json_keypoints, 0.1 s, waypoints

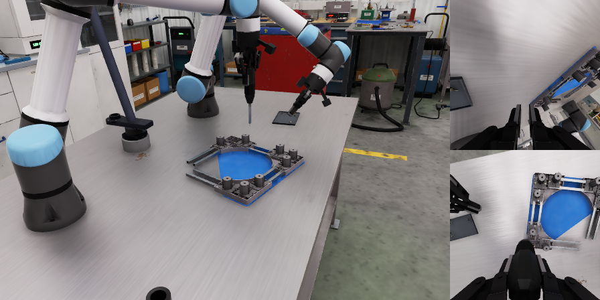R 387 165 1009, 0 2 -100, -18 -98 -2, 34. L 509 319 854, -48 -50 -72, 34 -86 37, 12. Camera 791 -895 1283, -39 81 -43, 91 41 -4
{"right": {"points": [387.5, 162.9, 1129.2, 392.2, 191.3, 1009.6, 382.6, 138.3, 1008.8]}, "left": {"points": [566.6, 378.9, 940.1, 514.2, 304.9, 859.9, 503.2, 332.9, 847.8]}}

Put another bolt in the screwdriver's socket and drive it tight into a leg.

{"right": {"points": [332.4, 120.9, 1122.8, 339.3, 143.6, 1003.1, 325.9, 101.1, 1002.6]}, "left": {"points": [538.2, 408.7, 941.9, 493.6, 338.6, 853.8, 493.1, 366.7, 837.7]}}
